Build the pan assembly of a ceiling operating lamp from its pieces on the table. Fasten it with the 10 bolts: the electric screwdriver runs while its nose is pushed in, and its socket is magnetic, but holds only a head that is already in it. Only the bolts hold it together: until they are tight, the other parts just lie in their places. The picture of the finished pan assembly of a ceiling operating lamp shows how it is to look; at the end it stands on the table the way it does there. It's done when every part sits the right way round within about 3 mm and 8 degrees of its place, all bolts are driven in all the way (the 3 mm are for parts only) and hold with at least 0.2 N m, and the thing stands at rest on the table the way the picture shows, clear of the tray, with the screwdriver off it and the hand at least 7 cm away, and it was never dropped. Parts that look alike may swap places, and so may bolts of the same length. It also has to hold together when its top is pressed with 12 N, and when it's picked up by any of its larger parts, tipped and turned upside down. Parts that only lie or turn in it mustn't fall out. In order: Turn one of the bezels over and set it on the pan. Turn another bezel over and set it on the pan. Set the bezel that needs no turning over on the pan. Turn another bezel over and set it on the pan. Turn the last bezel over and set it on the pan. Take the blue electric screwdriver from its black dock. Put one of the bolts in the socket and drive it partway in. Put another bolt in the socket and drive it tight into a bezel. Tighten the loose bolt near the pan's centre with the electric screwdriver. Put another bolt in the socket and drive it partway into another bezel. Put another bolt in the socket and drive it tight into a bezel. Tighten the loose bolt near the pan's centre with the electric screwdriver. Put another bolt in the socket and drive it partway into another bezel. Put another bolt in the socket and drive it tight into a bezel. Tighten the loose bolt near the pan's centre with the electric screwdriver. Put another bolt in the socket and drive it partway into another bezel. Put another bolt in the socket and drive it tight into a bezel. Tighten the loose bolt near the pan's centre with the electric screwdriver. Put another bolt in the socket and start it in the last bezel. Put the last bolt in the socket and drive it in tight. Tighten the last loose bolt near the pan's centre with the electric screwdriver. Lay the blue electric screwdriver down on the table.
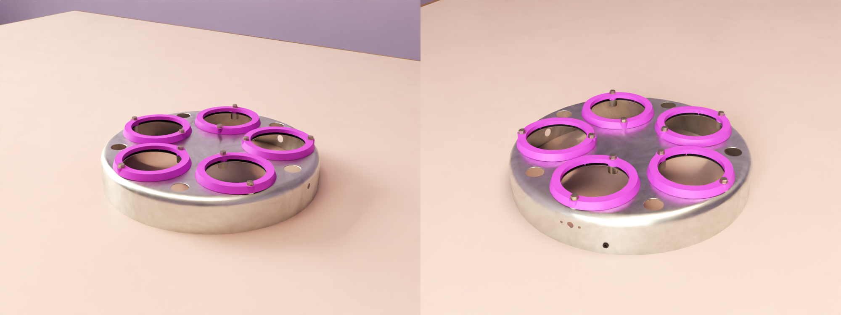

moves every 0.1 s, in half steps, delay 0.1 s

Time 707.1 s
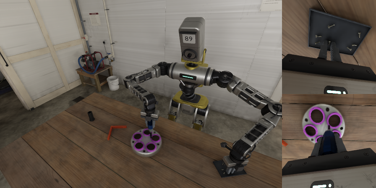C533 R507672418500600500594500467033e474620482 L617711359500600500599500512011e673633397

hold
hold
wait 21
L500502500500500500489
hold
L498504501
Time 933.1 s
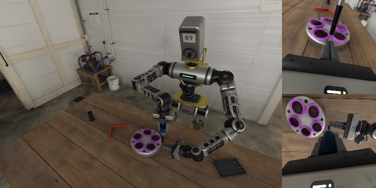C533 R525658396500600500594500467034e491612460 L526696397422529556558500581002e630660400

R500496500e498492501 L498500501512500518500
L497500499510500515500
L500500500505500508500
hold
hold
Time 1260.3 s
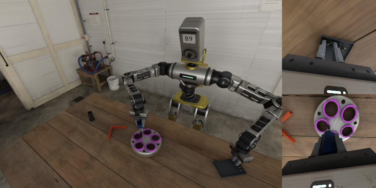C533 R490672421500600500594500467033e470617490 L632712373500600500512500401019e689634412

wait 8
L500500500500500500496
L500502500
L499502498500500500496
hold
L499502498500500500497
hold
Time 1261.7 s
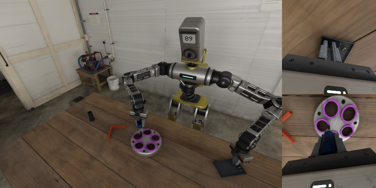C533 R490672421500600500594500467033e470617490 L632712373500600500512500401007e688634412

L500502500500500500497
hold
hold
hold
hold
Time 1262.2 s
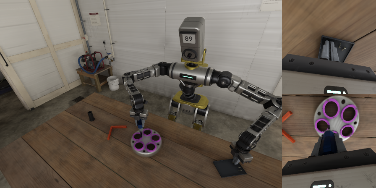C533 R490672421500600500594500467033e470617490 L632712373500600500512500401002e688634412

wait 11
L500498500
L497488499500506500500
L493478497500516500500
L486482493500534500500
L482492490500548500500
L482500490500552500500
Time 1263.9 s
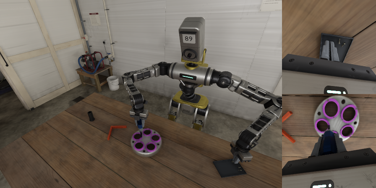C533 R490672421500600500594500467033e470617490 L630708372500600500494500400002e687635411

L484500494500548500500
L488506496500536500500
L491510497500524500500
L496514498
L500514500
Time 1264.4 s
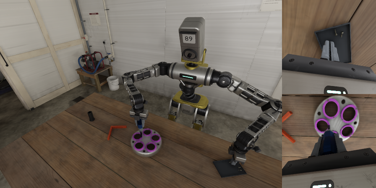C533 R490672421500600500594500467033e470617490 L626710371500600500461500408002e685639410

L501510502
L500504500500500500517
hold
hold
hold
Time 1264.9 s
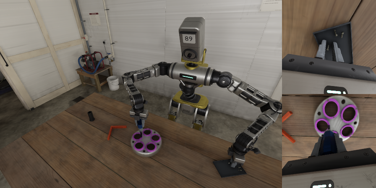C533 R490672421500600500594500467033e470617490 L627711371500600500461500408019e685639410

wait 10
L500490500
L500470500500498500500
L500464500500484500503
L500476500500460500500
L502490499500438500496
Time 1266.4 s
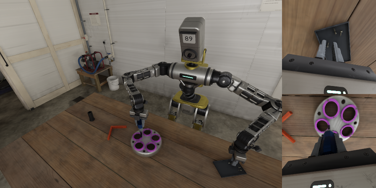C533 R490672421500600500594500467033e470617490 L627706371500600500469500405022e686636410

L503496498500424500500
L502498499500416500500
L503500501500412500500
L503500501500412500497
L503500498500412500507e499516510
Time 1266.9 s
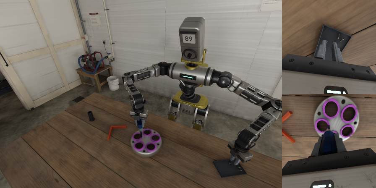C533 R490672421500600500594500467033e470617490 L627705371500600500541500409015e686637411

L503502498500412500500
L502502499500414500500
L501500497500414500500
L503500498500412500500
L503500498500412500497
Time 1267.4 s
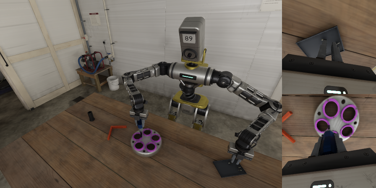C533 R490672421500600500594500467033e470617490 L628705370500600500594500466015e686642413

L502500499500412500507
L502500499500412500500
L502500499500412500500
L503500501500414500500
L503500501500414500500
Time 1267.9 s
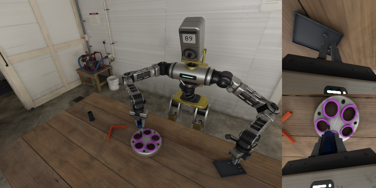C533 R490672421500600500594500467033e470617490 L629705370500600500589500545012e684647416

L503500501500418500500
L502500499500428500503
L502500499500446500500
L502500499500464500496
L500500500500478500500
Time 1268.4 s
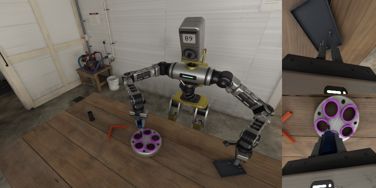C533 R490672421500600500594500467033e470617490 L629705370499600500545500589014e683652419

hold
hold
hold
hold
L500500500500500500503
hold
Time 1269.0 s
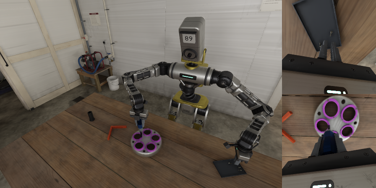C533 R490672421500600500594500467033e470617490 L629705370499600500539501592013e682653419

L500500500500500500497
hold
hold
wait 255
L496500501500504500500
L487500506500512500500
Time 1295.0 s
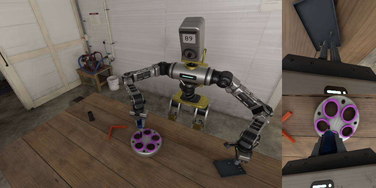C533 R490672421500600500594500467033e470617490 L629705370499600500539501592009e682653419

L482500509500514500500
L488500508
hold
hold
hold
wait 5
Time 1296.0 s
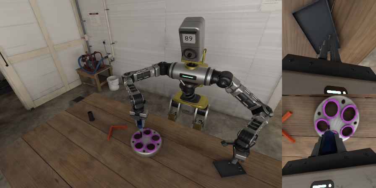C533 R490672421500600500594500467033e470617490 L627705371499600500545501589009e682653419

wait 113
L498508501500498500500
L494522502500490500500
L494528502502488499500
L497522502499492498500
L498514501499496498500
L498510501
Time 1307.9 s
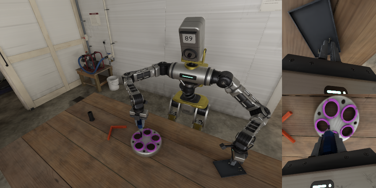C533 R490672421500600500594500467033e470617490 L626710372500600500539500592009e680656420

L500506500
L500506500
L502506499
hold
L500502500
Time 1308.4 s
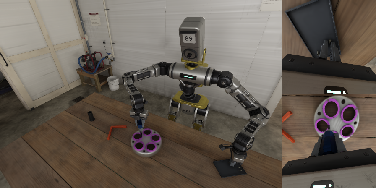C533 R490672421500600500594500467033e470617490 L626712372500600500539500592009e679657420

hold
hold
hold
hold
hold
hold
hold
hold
hold
hold
hold
hold
hold
hold
hold
hold
hold
hold
hold
hold
L500502500500500500491
hold
hold
L498502501
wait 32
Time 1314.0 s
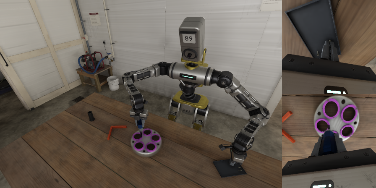C533 R490672421500600500594500467033e470617490 L625712372500600500539500592002e679657420

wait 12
L500496500
R499502498 L500476500
L489456502502500503500
R502502499 L460446512505502508500
L431448522509504513500
R503502501 L408466532512504518500
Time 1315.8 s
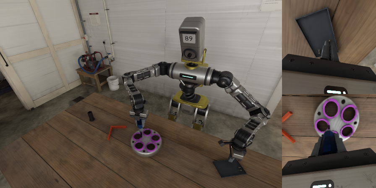C533 R490672421499600500594501467033e470617490 L618701374495600503540499592002e676657417

R501502502 L396484535513506520500e454520473
R499502503 L393494534514506522500e453518471
L394494531514506522500
R498502501 L396496535514504522500
L398494534514504522500
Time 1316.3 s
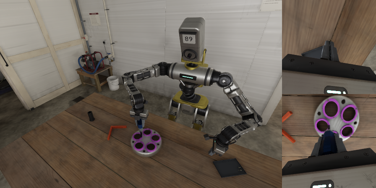C533 R490672421500600499594500467033e470617491 L590698384477596517545495589002e662664411

R499504498 L396492535513504523500
R499506498 L395492538513506523500
R502508499 L395492538513506523500
L397492536513504523500
L396492535511504521500
